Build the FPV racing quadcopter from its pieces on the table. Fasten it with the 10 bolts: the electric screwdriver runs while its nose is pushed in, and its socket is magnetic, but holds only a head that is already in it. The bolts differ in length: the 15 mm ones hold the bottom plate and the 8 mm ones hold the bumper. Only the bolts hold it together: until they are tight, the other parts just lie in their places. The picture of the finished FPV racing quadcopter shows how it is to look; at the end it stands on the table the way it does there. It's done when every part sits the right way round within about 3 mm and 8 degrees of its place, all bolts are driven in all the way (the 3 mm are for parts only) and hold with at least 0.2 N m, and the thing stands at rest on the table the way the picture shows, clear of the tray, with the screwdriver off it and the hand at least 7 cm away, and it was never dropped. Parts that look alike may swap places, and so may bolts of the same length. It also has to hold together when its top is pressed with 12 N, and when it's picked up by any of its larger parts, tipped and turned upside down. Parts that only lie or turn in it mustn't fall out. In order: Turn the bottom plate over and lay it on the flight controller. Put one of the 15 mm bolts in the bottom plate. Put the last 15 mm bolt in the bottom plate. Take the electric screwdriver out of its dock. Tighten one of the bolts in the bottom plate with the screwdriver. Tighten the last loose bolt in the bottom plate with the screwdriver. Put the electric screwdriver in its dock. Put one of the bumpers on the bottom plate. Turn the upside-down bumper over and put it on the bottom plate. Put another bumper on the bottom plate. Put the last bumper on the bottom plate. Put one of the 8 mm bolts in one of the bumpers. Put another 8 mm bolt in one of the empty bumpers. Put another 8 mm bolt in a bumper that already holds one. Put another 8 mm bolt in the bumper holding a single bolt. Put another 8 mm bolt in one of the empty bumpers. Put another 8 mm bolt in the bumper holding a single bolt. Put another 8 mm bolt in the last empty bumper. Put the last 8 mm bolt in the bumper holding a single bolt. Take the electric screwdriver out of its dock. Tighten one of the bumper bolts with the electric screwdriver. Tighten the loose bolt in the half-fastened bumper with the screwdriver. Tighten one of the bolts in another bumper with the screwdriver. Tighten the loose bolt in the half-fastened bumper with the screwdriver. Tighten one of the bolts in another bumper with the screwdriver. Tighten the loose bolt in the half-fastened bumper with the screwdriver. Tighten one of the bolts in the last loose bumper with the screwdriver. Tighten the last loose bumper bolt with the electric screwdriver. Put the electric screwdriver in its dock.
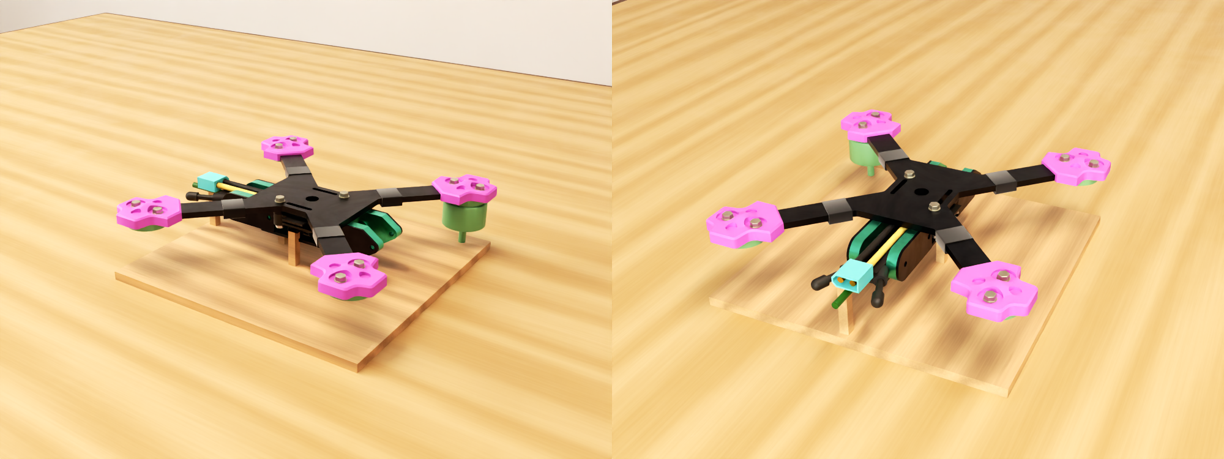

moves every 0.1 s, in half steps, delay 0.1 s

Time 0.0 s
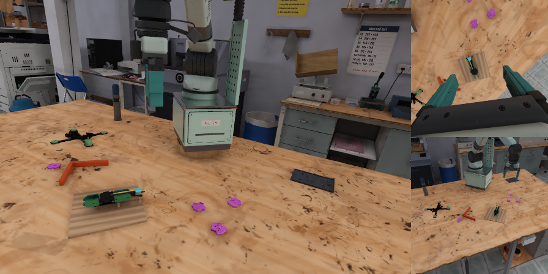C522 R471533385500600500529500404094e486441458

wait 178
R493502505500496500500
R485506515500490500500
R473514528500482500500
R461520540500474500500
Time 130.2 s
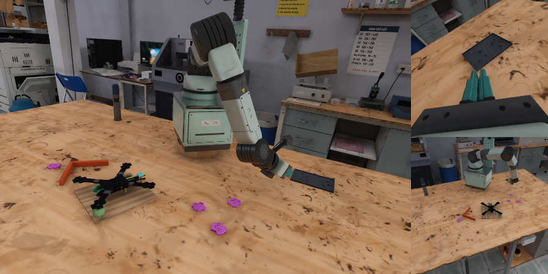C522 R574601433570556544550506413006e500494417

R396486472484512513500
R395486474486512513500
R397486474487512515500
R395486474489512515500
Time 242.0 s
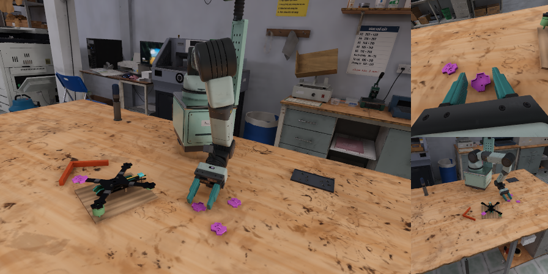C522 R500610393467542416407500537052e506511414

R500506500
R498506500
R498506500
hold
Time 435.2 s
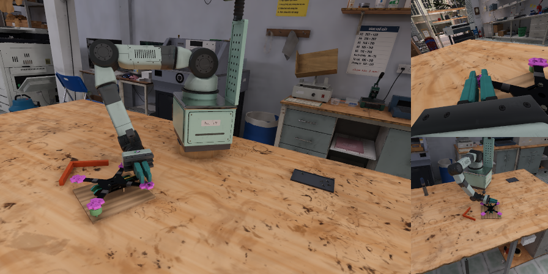C522 R460598404545512412411500454011e407519483

R506490499
R516484497502496500500
R536480495502492502500
R557482491503488504500
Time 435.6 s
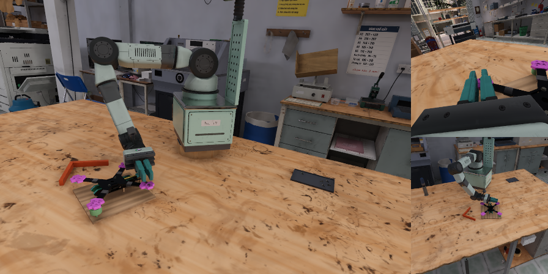C522 R464595403547514413412500452011e407516482

R581484488503484505500
R596488489503482505500
R604492489503480505500
R608494490503480505500
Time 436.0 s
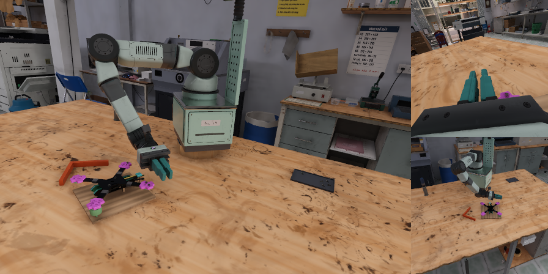C522 R483593401557517420419498442011e410515472

R605498493503480505500
R606498497503480505519e533504432
R610500500505478505500
R611502502505480505500
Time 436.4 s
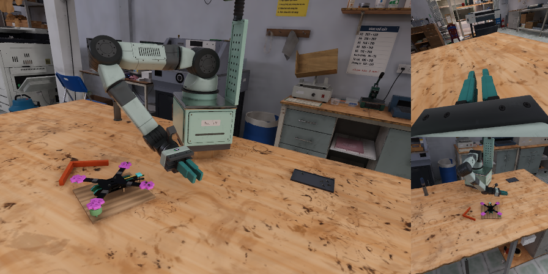C522 R502592400566521428427496432022e415516462

R613504506503480505500
R612504510503480505500e556510423
R611504512503480505500
R611504514503480505500
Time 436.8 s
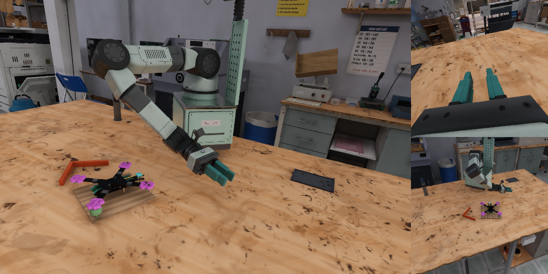C522 R525593402575526439438496422030e425518447

R612506518503480505500e575506428
R606510519504482507500
R606510521504482507500
R603510524505482505500e585506444
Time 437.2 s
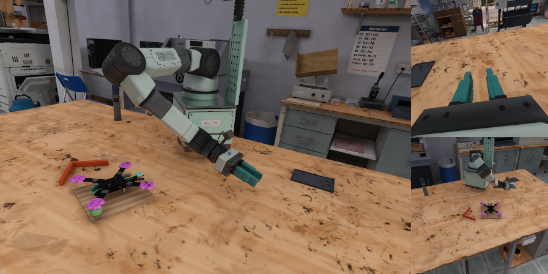C522 R550595406582531451450495413030e444520430

R605508526505482505500
R603510526503482505500e594502450
R604510528503480505500
R602512532503480505500e597502464
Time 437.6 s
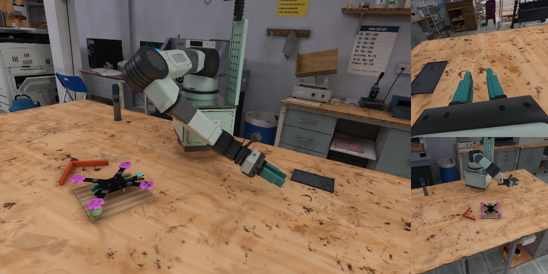C522 R570597411586535462461496408030e458521422

R599514537503482505500
R598514541503482505500e599506476
R597516546503482505500
R595516548505482505500e599506486
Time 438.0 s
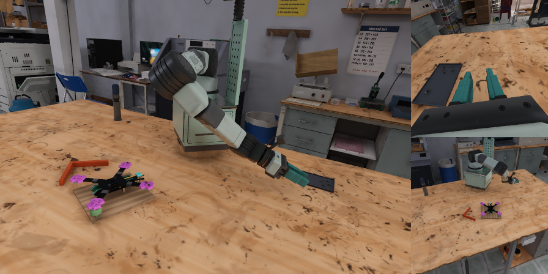C522 R590600419589539475474497404030e478522415

R597518548505482505500
R595520548503482505500
R585518546503484505500e588508503
R573516547503484504500
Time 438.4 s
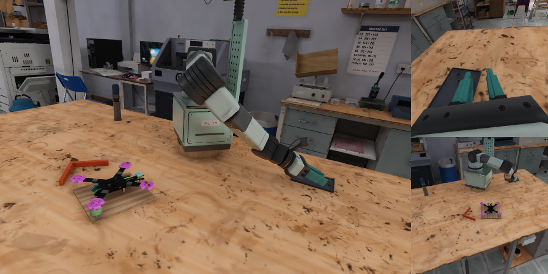C522 R610604429590542487486499401030e498525414

R552512534501488504500
R533508522500494502500
R516502511
R505502505
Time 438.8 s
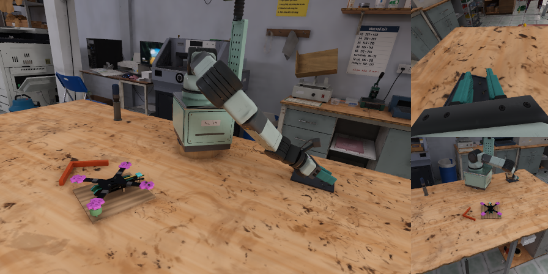C522 R620606435589544494493500400030e510526415

hold
hold
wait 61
R500494502500496502500
R498486502499492504500
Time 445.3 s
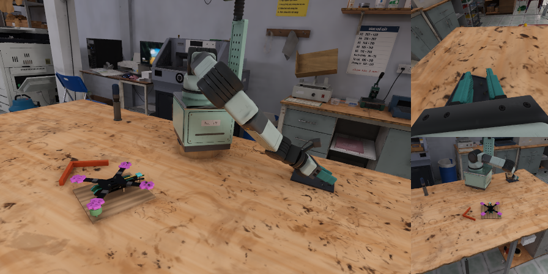C522 R620606435589544494493500400030e510527415

R499470504495486507500e508446500
R497456507492480512500
R494444509491474516500
R488440513491470518540
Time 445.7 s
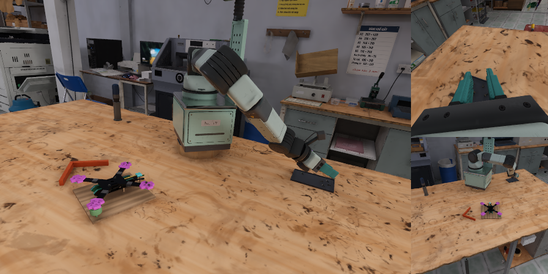C522 R619599436587550502505496400030e512517415

R489438515489466518540
R490442510490466520540
R490442510490466520540
R488446511490466520537
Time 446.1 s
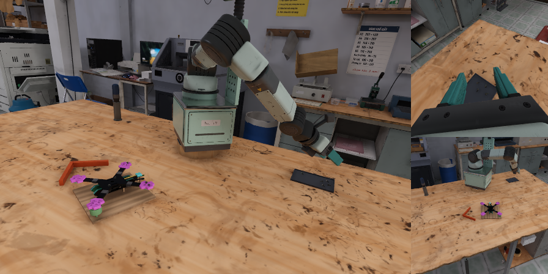C522 R617585439575563519532491406071e511495418

R486450513489466518500
R486450511489466518500
R487452509490466520500
R487454509490466520500e506476511
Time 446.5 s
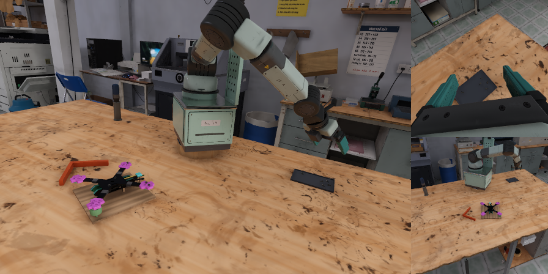C522 R614576442562573529552490415094e510488420

R487456509490466520500
R485460507489466518500
R487462509489466518500
R485468507490468520500
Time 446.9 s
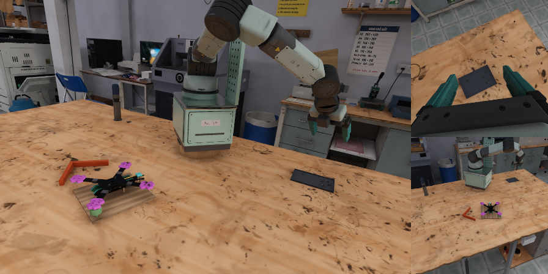C522 R611567443541584536574493433094e513482423

R487472507489468518500
R487478505491472516500
R491484504495478513500
R495490503496486509500
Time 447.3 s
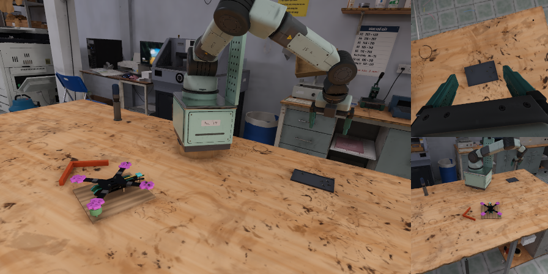C522 R609562444525590537585498448094e517479426

R496496501497492505500
hold
hold
hold
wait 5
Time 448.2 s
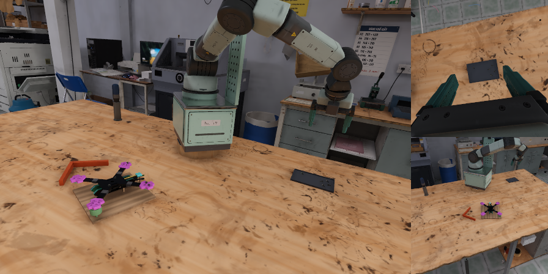C522 R608561445520591536588500452094e520478427

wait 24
R500508502500504500500
R500520502500508500500
R500538500500516500500e499512494
R500554500500524500500
R498570500500530500500
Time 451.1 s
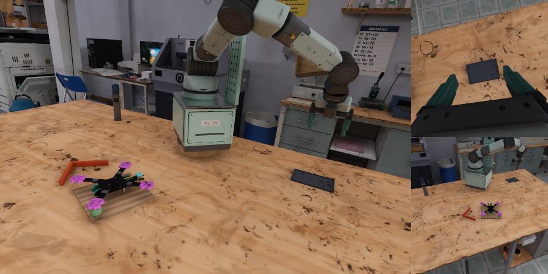C522 R608565445522591535585500447094e520479427

R496578503500532500500
R496582503500534500500
R500580500500534500500
R500574500500532500500e527514503
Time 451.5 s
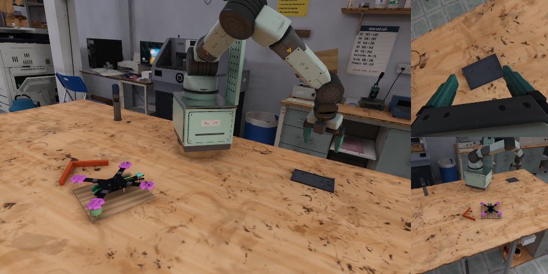C522 R608580445529591530571500430094e522481426

R498564500500528500500
R496546503500520500500
R498528502500512498500
R500512500
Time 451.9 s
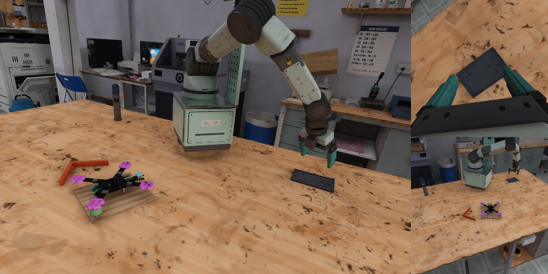C522 R607594445535591523555500417094e529483428

R500504500500502500500
hold
hold
hold
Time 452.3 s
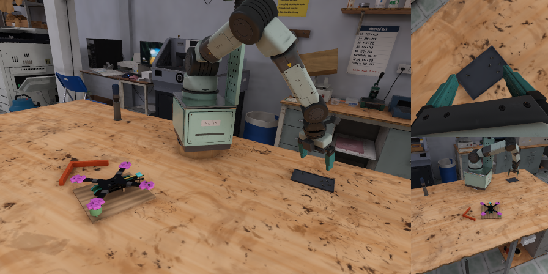C522 R607595445535591523554500416094e529484428

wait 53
R502500500500502498500
R502502500501504496500
R505506497502508491500
R511512494503512485500
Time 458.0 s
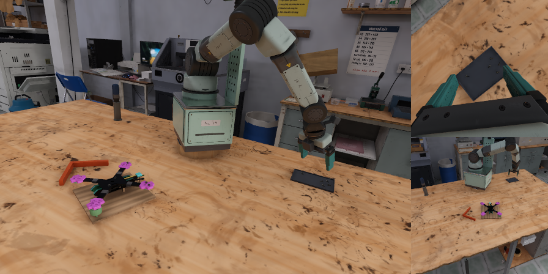C522 R608596445539589522551499414094e529484427

R516514491504518481500
R518514490507522476500
R518514490507522474460
R518516486507524472460
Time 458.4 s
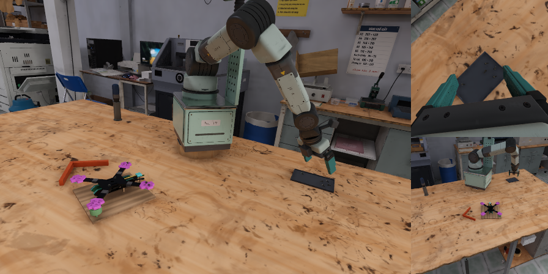C522 R612599443555581519539496408094e527488425

R518514486507524474460
R518514488507524474500
R518514488507522474460
R518514486507522472466e491548484
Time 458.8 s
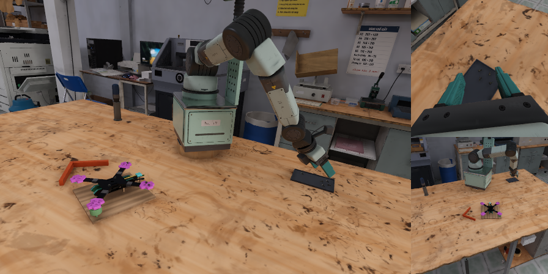C522 R615602441572568513522495403050e525496421

R517514484507524472500
R518514486507524472500
R515514485507522474500
R514512487506520478500
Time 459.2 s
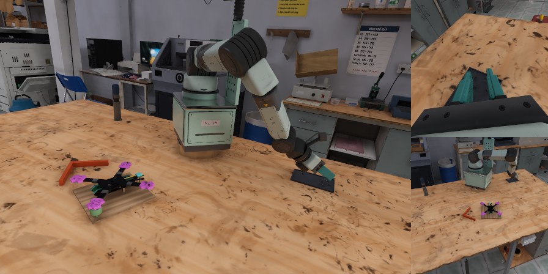C522 R619605437585553503505497400030e522509418

R510508490505516483500
R507504493504512487500
R503502493
hold
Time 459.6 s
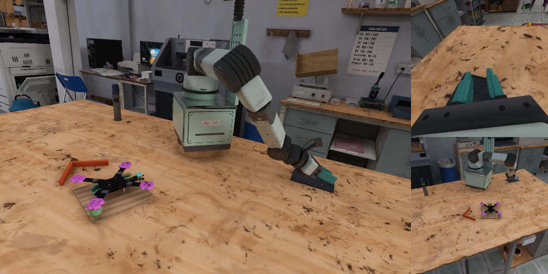C522 R620606436589545496496500400030e520516417

R500502500500500498500
hold
hold
hold
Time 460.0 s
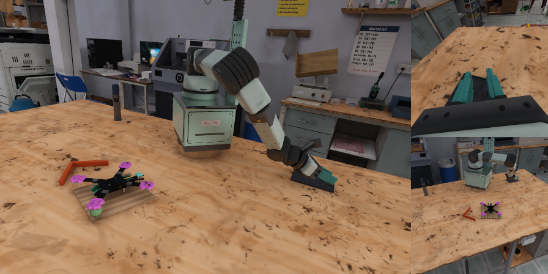C522 R620606436590544496496500400030e520517417

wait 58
R500498500
R498492500498498502500
R498484502497494505500
R497468505496486509500
R493454507495478513500
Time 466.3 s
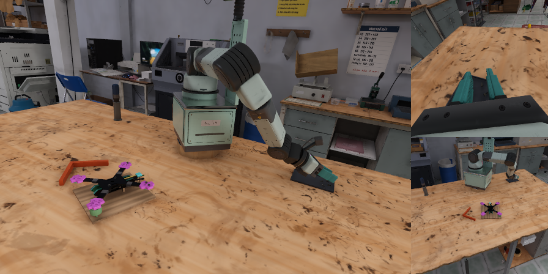C522 R620603436588547500501498400030e520512417

R490442510491472516500e485420507
R490438510489468518540
R490440510489468518540
R488442511489466518540
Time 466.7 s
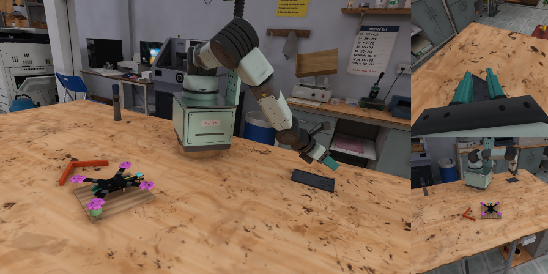C522 R618590438580558514522492403037e515497418

R488444513490466520540
R487446509490468520540
R488448511489468518528
R486454511489466518500e474514493
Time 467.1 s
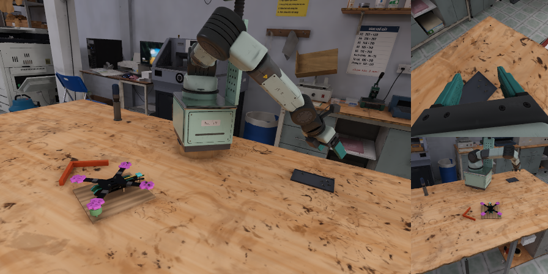C522 R616580440569568525543490410080e508495418

R486456511490466520500
R485456509490466520500
R486460511491468518500
R486462511489468518500
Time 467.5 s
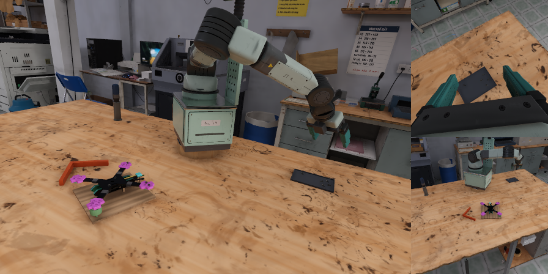C522 R612570443549580534566491426094e507494418

R485464507490468520500
R485466507490466520500e533482510
R485472507491470518500
R489478506491474516500
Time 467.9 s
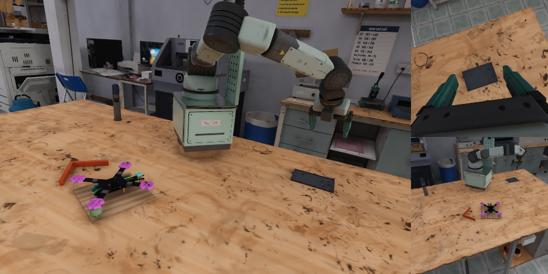C522 R609564444532587537581496441094e511491419

R493486504492480512500
R495492503495486507500
hold
hold
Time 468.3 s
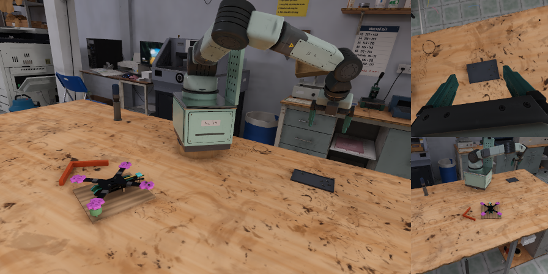C522 R608561445521591537588499452094e516488421

hold
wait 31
Re505486507
R500500502e515458522
R500500502e523436534
